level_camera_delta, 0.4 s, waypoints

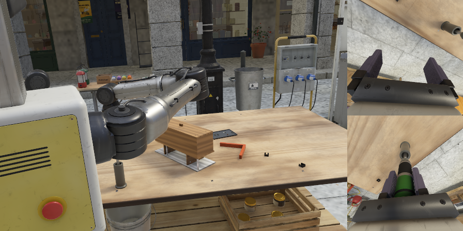R -257 409 1056, 0 100 0, 87 0 -48, 33. L -447 325 922, 0 100 0, 92 0 40, 94. Base. Camera 629, -2 30 95, 100 6 0

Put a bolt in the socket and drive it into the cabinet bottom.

R499402496499500499467 L500499500 B500500500
